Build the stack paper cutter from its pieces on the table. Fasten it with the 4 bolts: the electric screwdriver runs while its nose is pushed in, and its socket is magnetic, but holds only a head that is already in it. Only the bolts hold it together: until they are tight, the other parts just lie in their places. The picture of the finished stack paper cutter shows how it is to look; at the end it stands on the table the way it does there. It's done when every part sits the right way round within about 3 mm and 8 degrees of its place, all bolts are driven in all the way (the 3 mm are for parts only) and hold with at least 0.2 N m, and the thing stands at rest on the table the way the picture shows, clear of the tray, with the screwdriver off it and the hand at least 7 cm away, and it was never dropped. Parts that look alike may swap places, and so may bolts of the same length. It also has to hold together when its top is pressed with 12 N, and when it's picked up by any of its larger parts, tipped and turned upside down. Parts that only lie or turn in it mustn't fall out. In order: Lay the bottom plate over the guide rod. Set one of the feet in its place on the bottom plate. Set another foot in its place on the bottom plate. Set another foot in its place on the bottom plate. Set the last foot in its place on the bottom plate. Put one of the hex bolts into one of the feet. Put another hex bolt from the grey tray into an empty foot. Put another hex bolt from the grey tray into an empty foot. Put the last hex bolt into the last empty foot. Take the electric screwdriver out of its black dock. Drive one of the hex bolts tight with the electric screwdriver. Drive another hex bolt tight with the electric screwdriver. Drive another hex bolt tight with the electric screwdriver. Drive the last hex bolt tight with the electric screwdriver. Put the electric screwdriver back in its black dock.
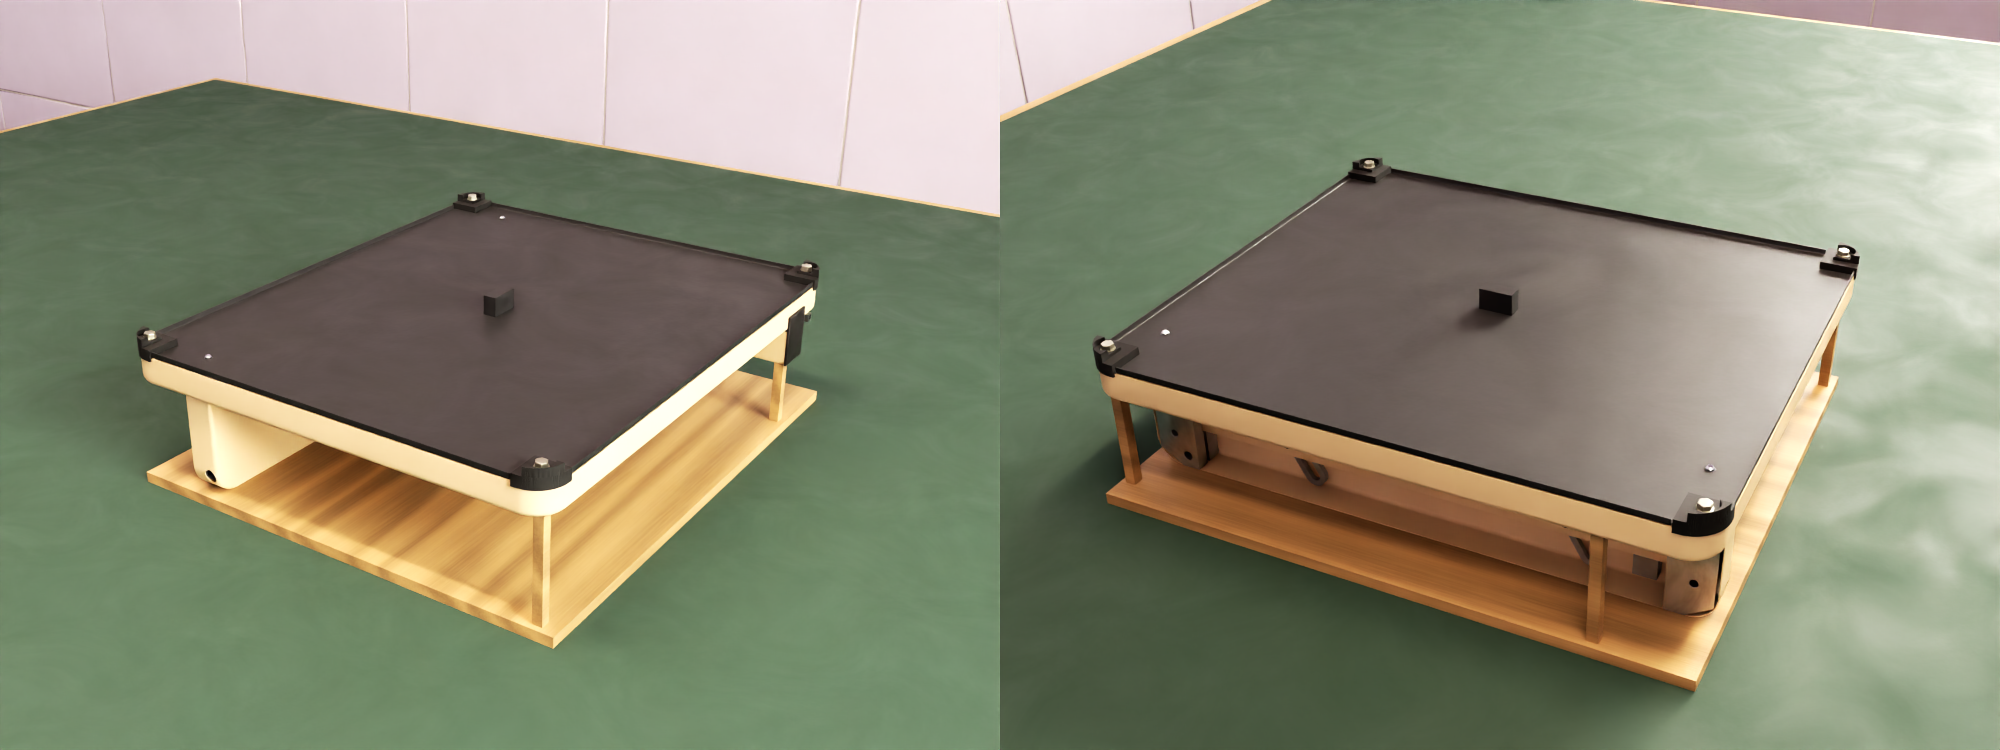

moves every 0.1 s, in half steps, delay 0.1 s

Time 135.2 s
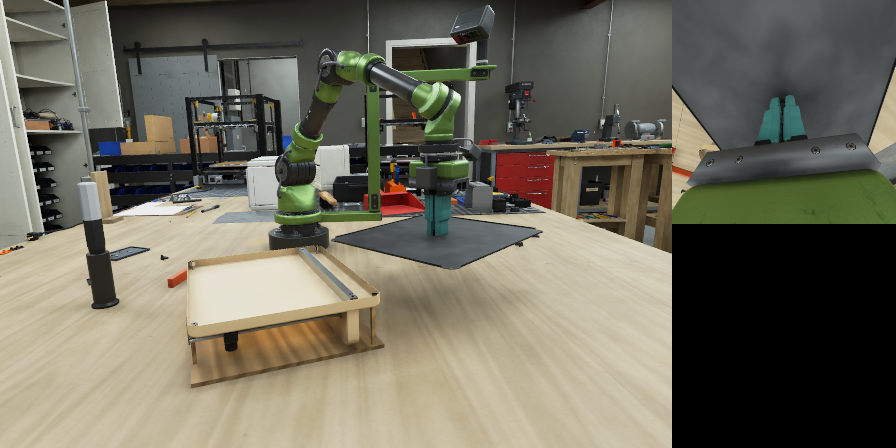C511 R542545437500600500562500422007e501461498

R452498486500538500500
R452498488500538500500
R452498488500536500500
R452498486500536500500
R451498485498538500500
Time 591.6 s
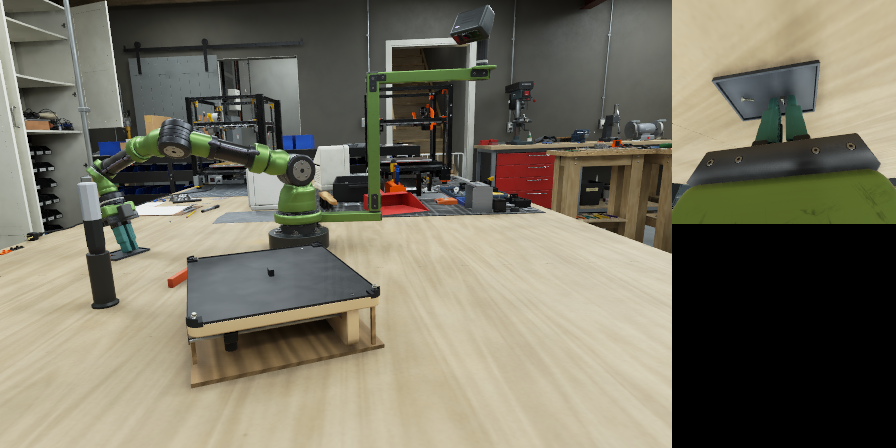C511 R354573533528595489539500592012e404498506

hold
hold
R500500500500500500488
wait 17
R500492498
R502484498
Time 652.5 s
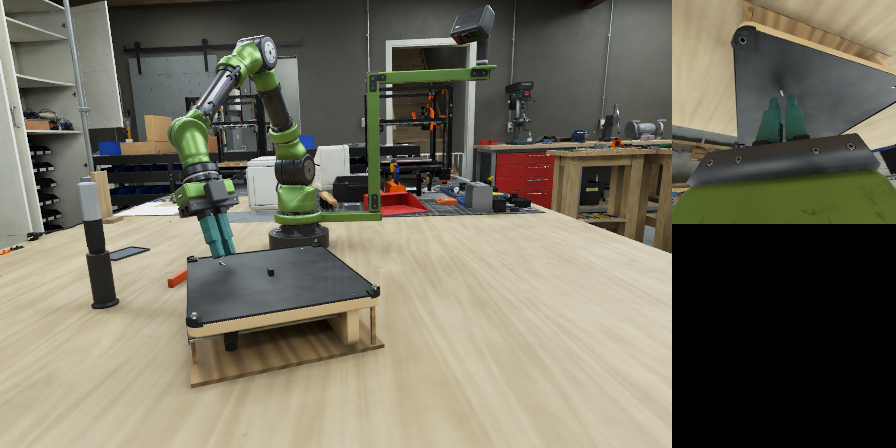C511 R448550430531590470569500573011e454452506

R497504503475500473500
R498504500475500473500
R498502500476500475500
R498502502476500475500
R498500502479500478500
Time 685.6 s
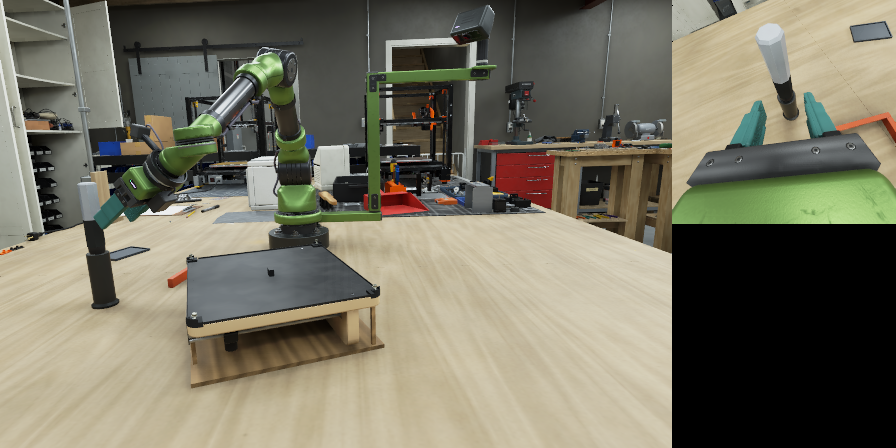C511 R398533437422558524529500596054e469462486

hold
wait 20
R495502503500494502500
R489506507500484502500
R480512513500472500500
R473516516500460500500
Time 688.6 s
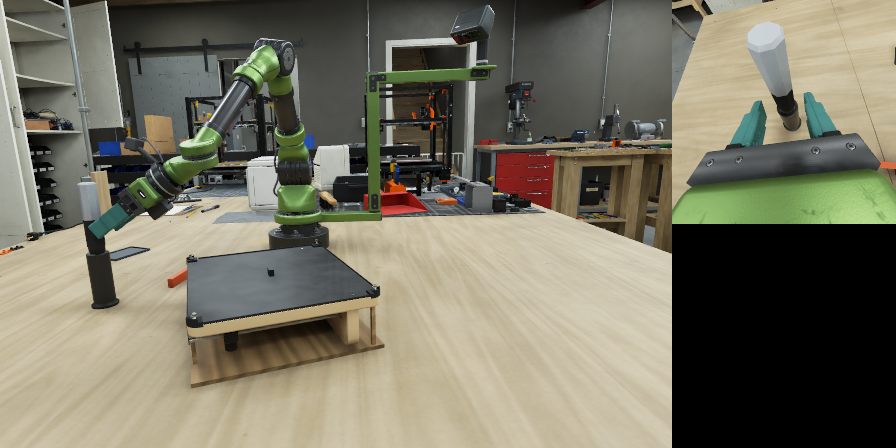C511 R390538441418557496495500600054e467456495

R476516501
R482512500
R490506500
R494504499
hold
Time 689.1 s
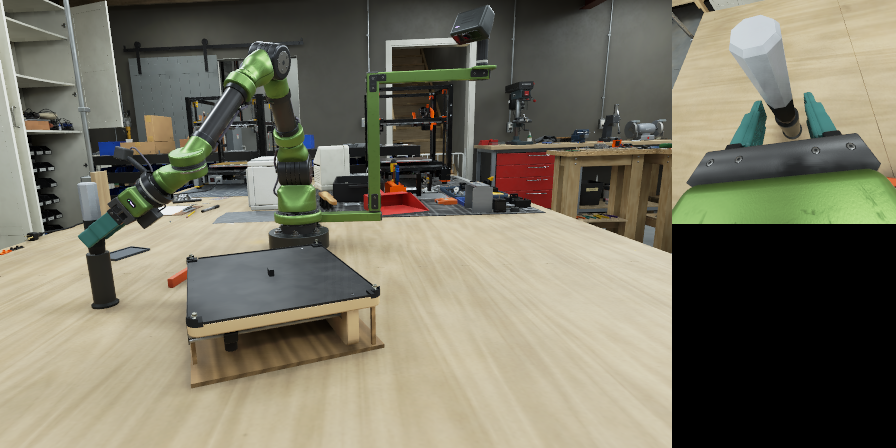C511 R385542441418557494493500600054e465458492

R500500500
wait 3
R500500500500500500460
R500500500500500500460
R500500500500500500460
hold
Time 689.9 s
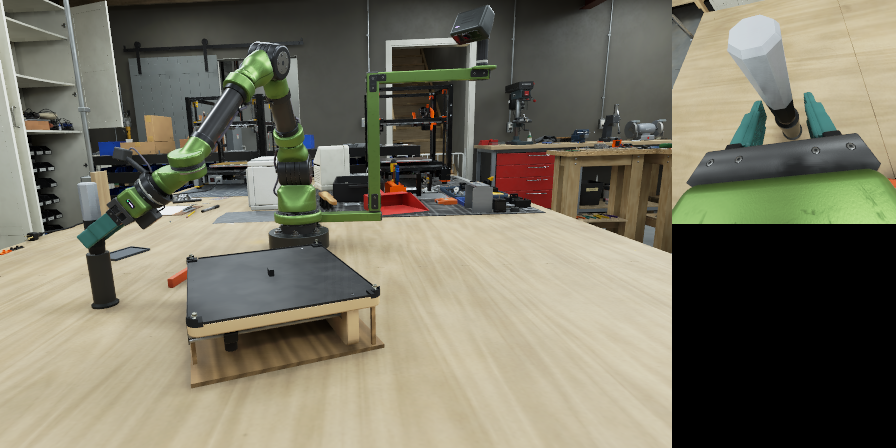C511 R384542441418557494493500600040e465458492

R500500500500500500460
hold
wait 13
R500498502
R500486502
R500470502
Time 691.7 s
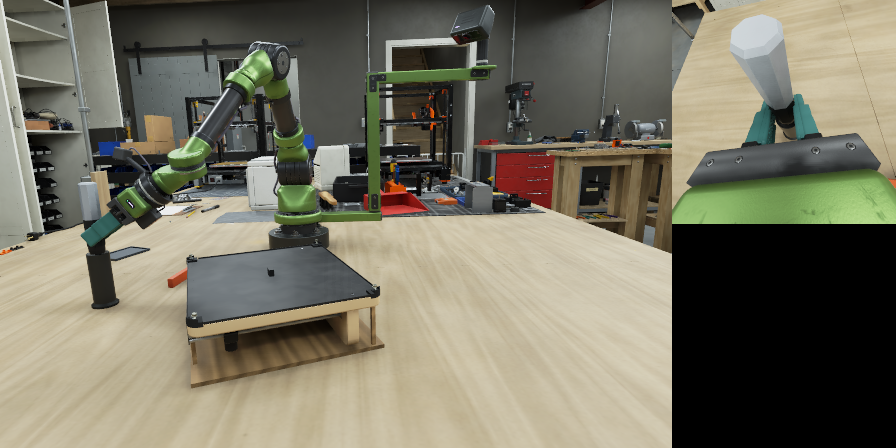C511 R384542441418557494493501600028e465458492

R500448500
R500432498
R498424498
R500424498
R499426496
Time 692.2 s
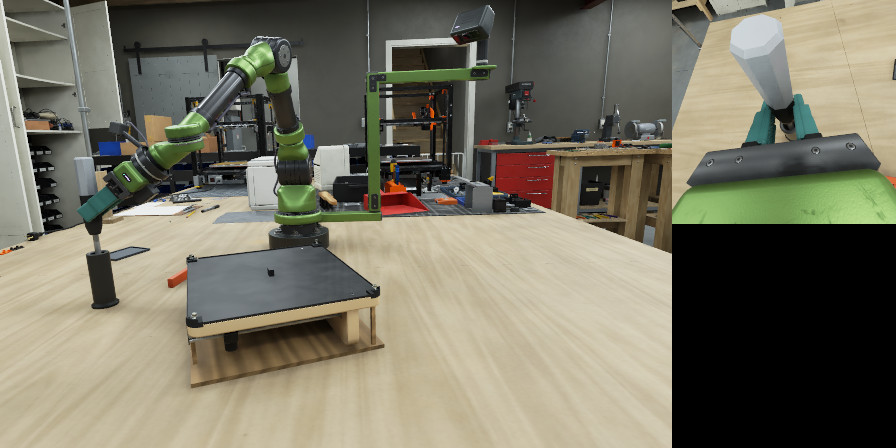C511 R384527441418557495494500600028e465452502

R501436496
R502452498
R502470500
R500486500
hold
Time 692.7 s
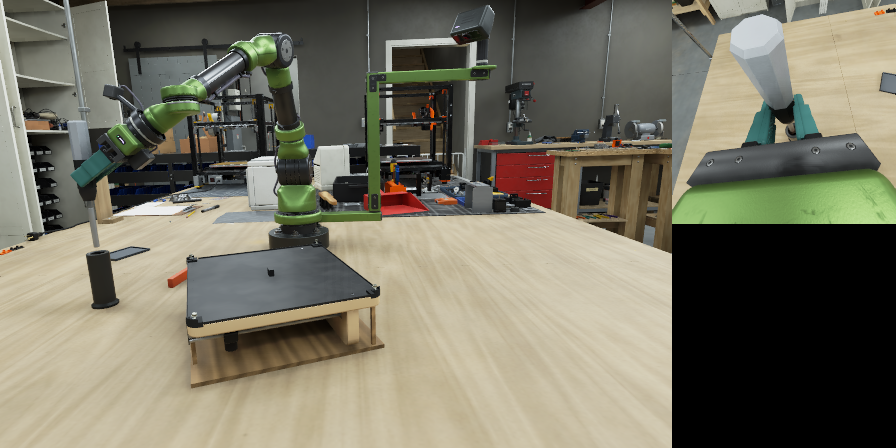C511 R384514441418557495494500600028e466450506

hold
hold
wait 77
R506494501
R518482500
R537468502
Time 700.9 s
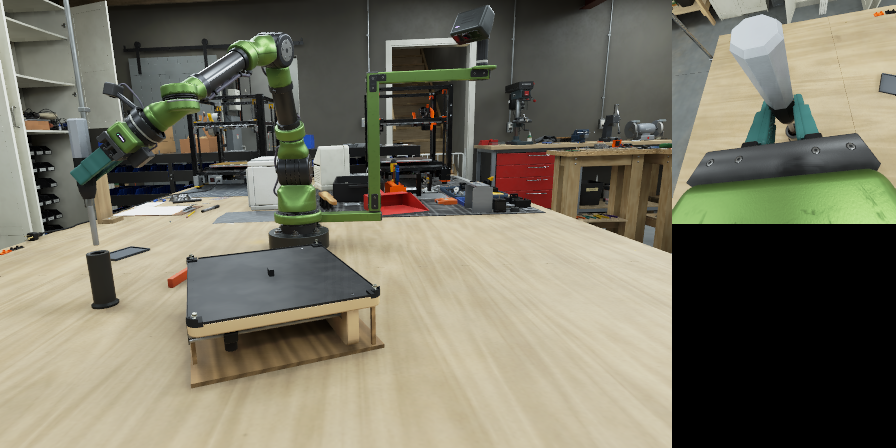C511 R385514441418557495494500600028e466450507

R560454503
R581452504
R596470509
R601492512
R601508512
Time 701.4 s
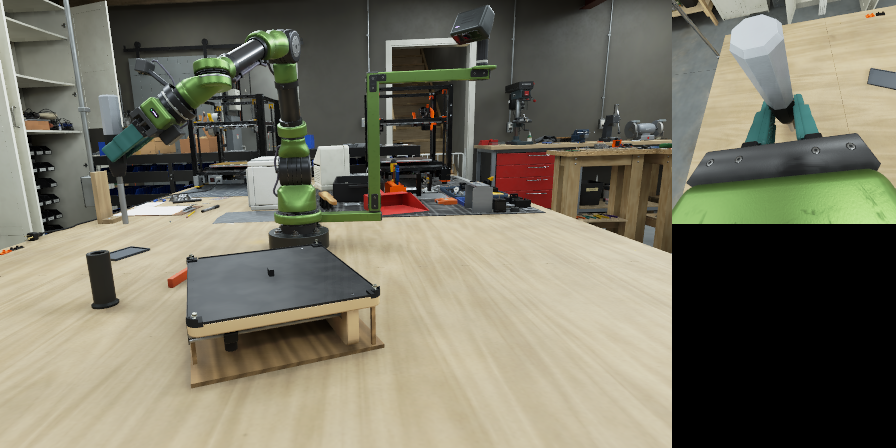C511 R405504442418557494493501600028e471446517

R598522508
R592546506
R575558505
R546554506
R521538503
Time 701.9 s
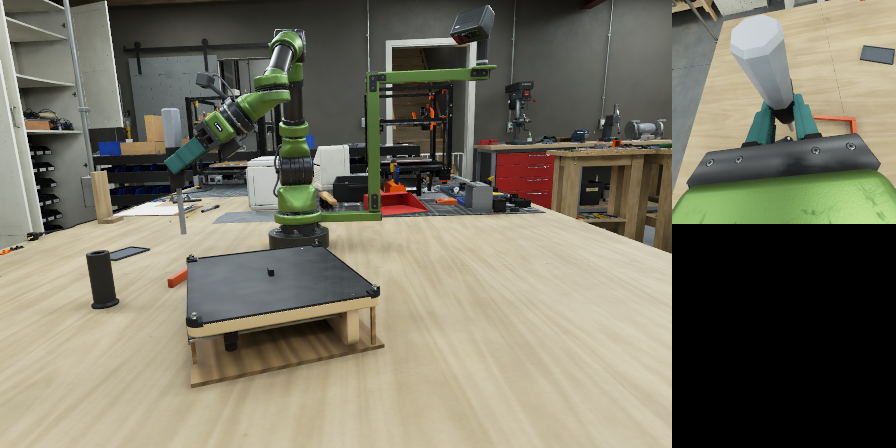C511 R427514444418557494493500600028e475446516

R506518501
hold
hold
hold
hold
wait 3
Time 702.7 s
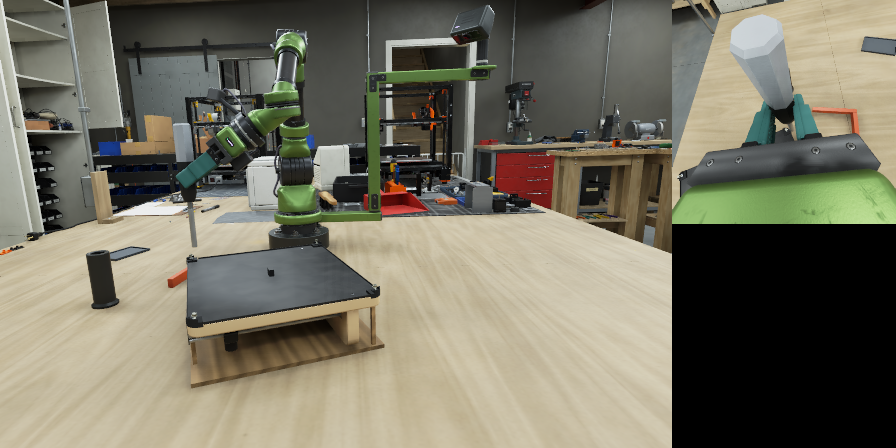C511 R429517444418557495493500600028e476446515

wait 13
R500500500
R500500498
R499502494
R498502490
R497502488
R497502488
R500502490
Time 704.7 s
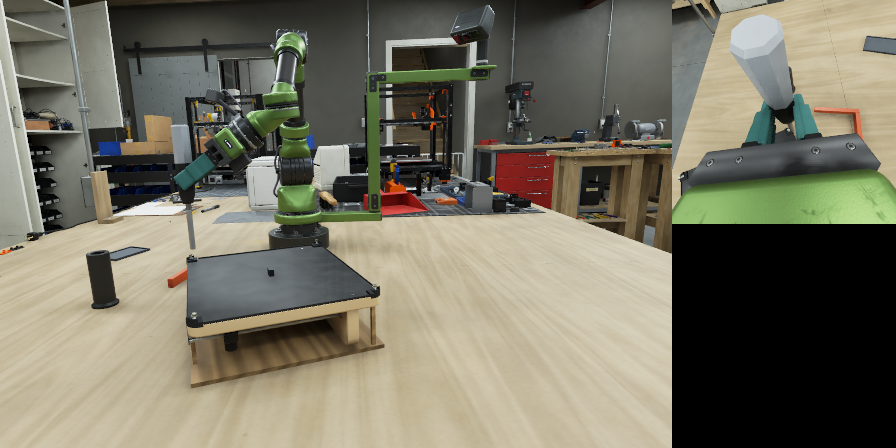C511 R428518442418557495494500600028e476447513

R500504490
R498504492
R499506496
hold
R500502500
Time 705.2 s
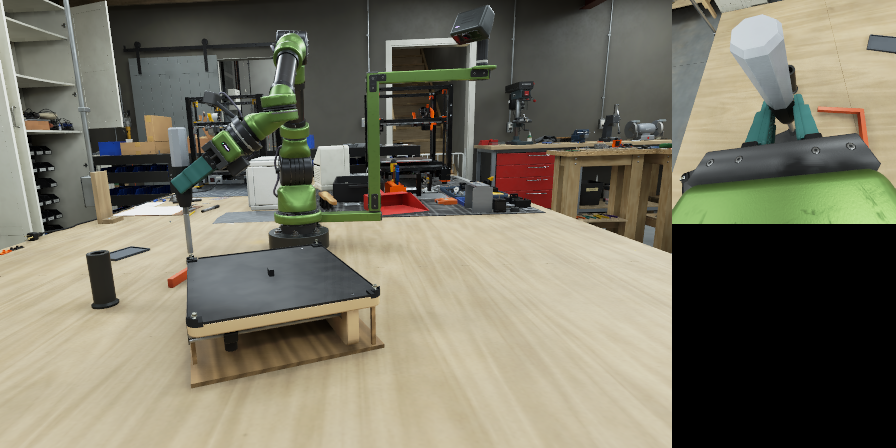C511 R428520440418557495494500600028e476448511

R500502500
R498502500
R500502498
R502502498
R504500499
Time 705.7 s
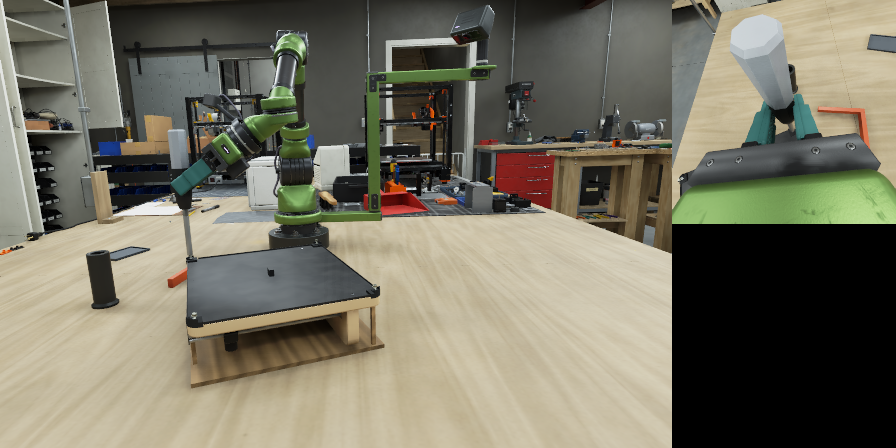C511 R428520440418557495494500600028e476448510

R504502501
R504502501
R502502502
hold
R500504502
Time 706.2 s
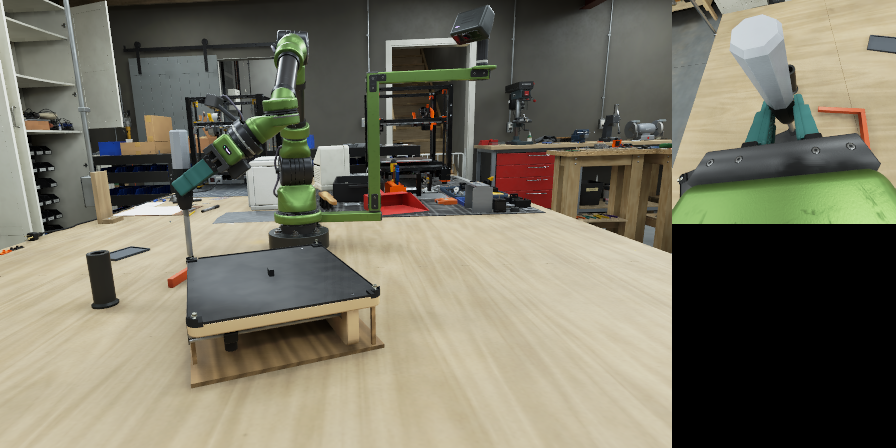C511 R428520440417556494494500600028e477448510

R498504502
hold
R498504500
hold
R500504500
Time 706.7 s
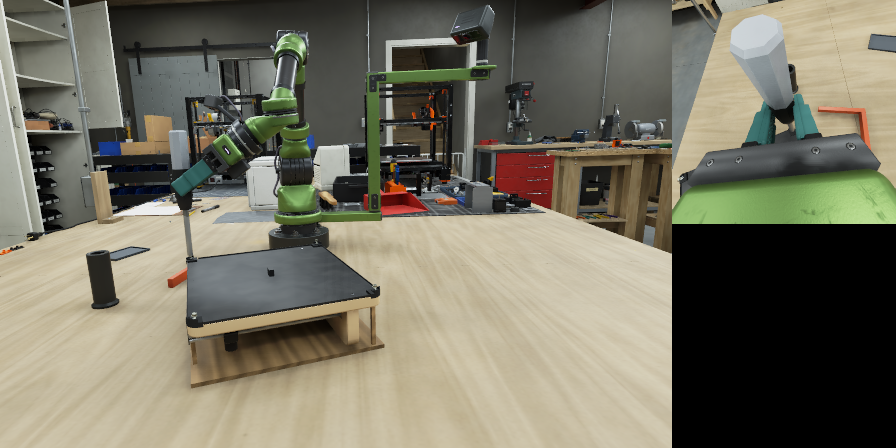C511 R428520440418557494493500600028e476448511

hold
R502504500
R502506502
hold
R502506500
R502506500
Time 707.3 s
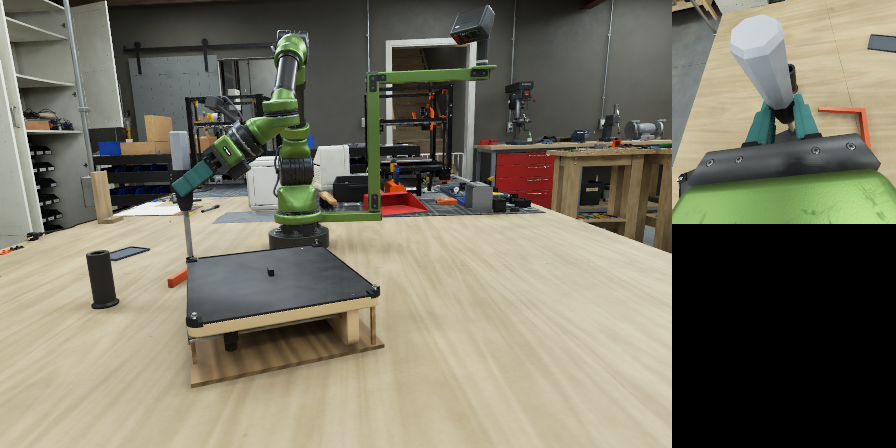C511 R428521440417556494493500600028e477448510

hold
R502508502
hold
R502508500
R502508500
hold
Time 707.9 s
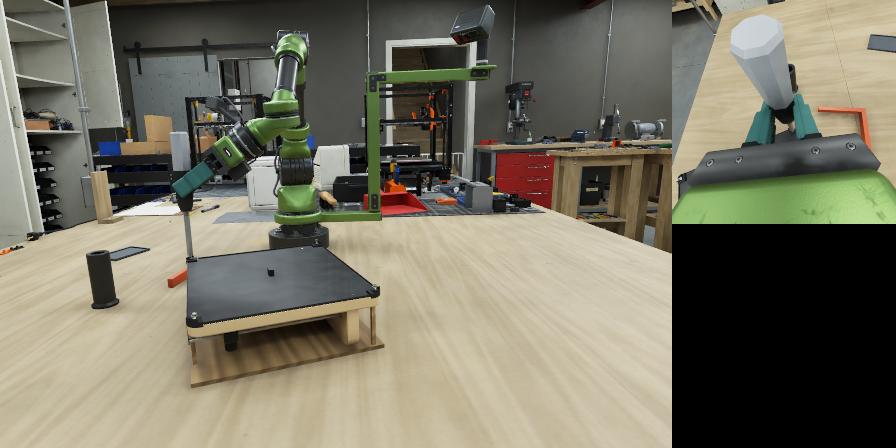C511 R428521440417556495494500600028e477448510

R502508500
hold
R500510500
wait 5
R502512500
hold
R500500500500500500500
R500500500500500498500
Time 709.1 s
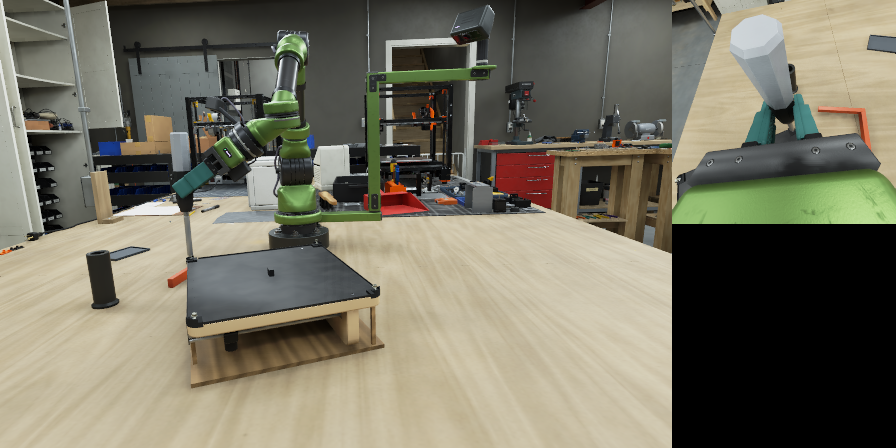C511 R428521440417556495494500600028e477449509

hold
R500504500
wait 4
R502502500
R502498500499500496500
R500494500
R500488500
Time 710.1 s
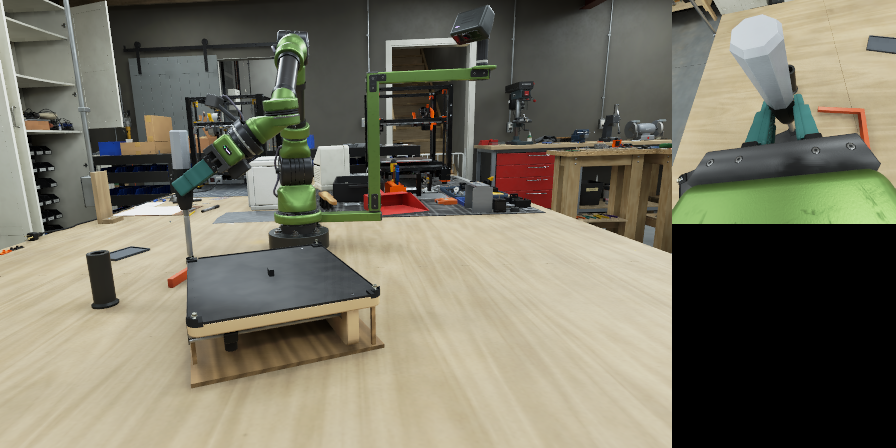C511 R428520440417556495494500600028e477448510

R500482502
R502484508
R503490514
R504494518500500502500
R504496518
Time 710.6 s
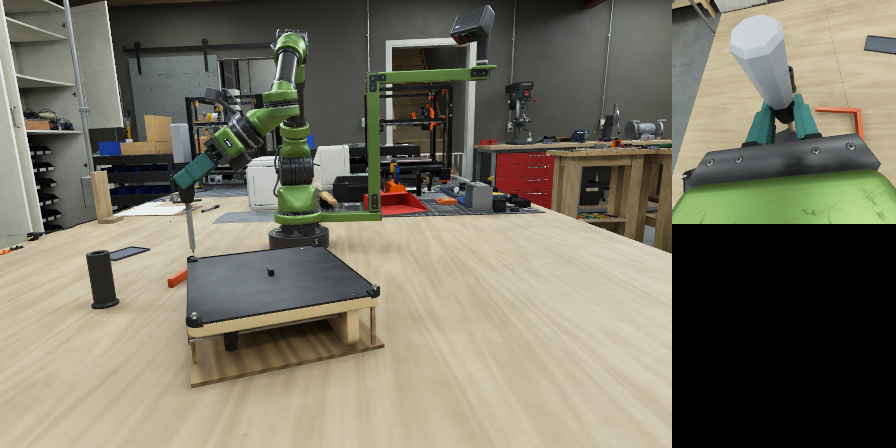C511 R429517442418557495494500600028e476447513

R501498514
R500498508
hold
hold
R500500500
hold
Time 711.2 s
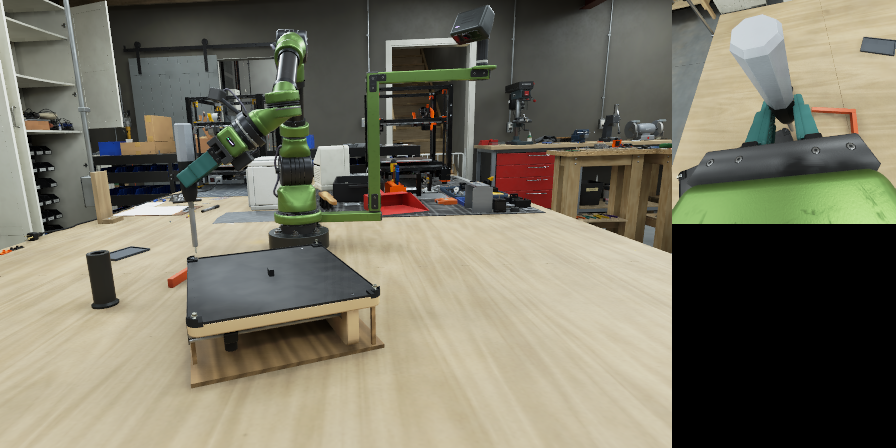C511 R429517445418557495494500600028e476446516

hold
hold
hold
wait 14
R502498498
R500500492
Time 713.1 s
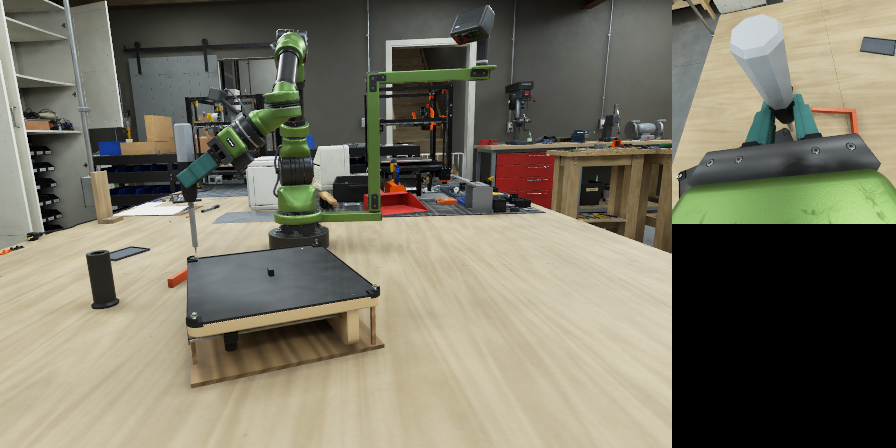C511 R429517445418557495494500600028e476446516

R499502488
R499504488
R500504490
R500504490
R500502490
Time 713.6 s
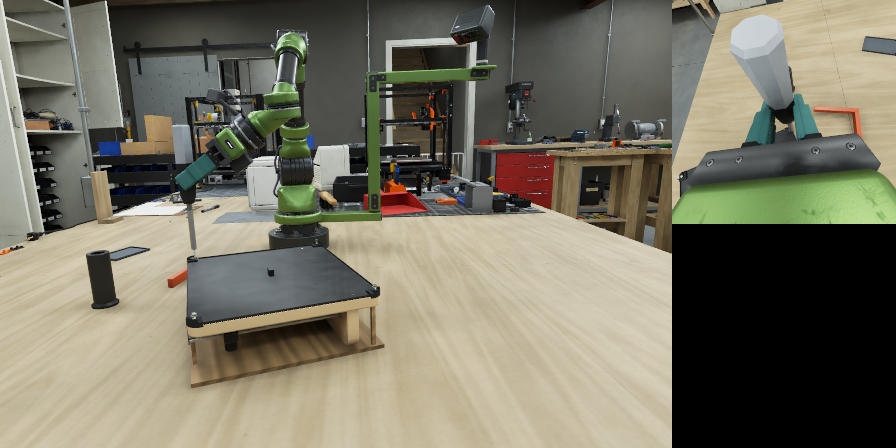C511 R429518442418557495494500600028e476447513

R500504492
R501506494
R500504498
R500506500
R500506500
